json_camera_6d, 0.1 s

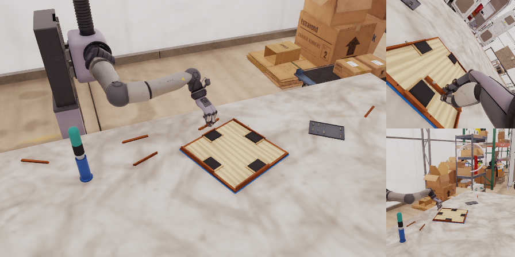R 66 -23 1373, 0 79 62, 64 48 -60, 1, tips 13 30 105, 20 44 106, 6 44 106, -8 36 48. Base. Camera 914, 0 -79 -61
{"arm": {"position": [0.066, -0.023, 1.373], "rotation": [0.766, -0.394, 0.508, 0.642, 0.475, -0.601], "gripper": 0.001, "thumb": [0.013, 0.030, 0.105], "index": [0.020, 0.044, 0.106], "middle": [0.006, 0.044, 0.106], "ring": [-0.008, 0.036, 0.048]}, "base": [0.000, 0.000, 0.000]}

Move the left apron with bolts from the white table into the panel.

{"arm": {"position": [0.067, -0.023, 1.373], "rotation": [0.766, -0.393, 0.508, 0.643, 0.475, -0.601], "gripper": 0.000, "thumb": [0.014, 0.042, 0.101], "index": [0.020, 0.042, 0.105], "middle": [0.005, 0.039, 0.104], "ring": [-0.008, 0.035, 0.048]}, "base": [-0.014, 0.000, -0.001]}
